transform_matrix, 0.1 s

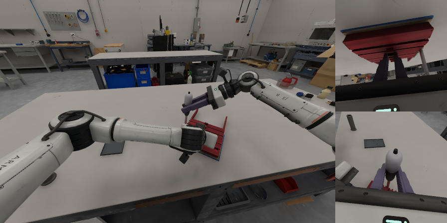R 601 -62 169, 15 82 -55, 98 -17 0, 30. L 548 -150 61, 70 -37 -62, 47 88 0, 17. Base. Camera 157 3 456, 82 3 -57, 4 -100 0
right matrix: 0.094 0.985 0.147 0.601 0.544 -0.175 0.821 -0.062 0.834 0.003 -0.552 0.169; gripper: 0.030
left matrix: -0.544 0.470 0.695 0.548 0.288 0.883 -0.371 -0.150 -0.788 -0.002 -0.615 0.061; gripper: 0.017
base: 0.000 0.000 0.000

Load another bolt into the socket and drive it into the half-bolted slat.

right matrix: 0.095 0.985 0.145 0.601 0.548 -0.173 0.819 -0.062 0.831 0.002 -0.556 0.163; gripper: 0.020
left matrix: -0.542 0.473 0.695 0.548 0.289 0.881 -0.374 -0.152 -0.789 -0.002 -0.614 0.061; gripper: 0.000
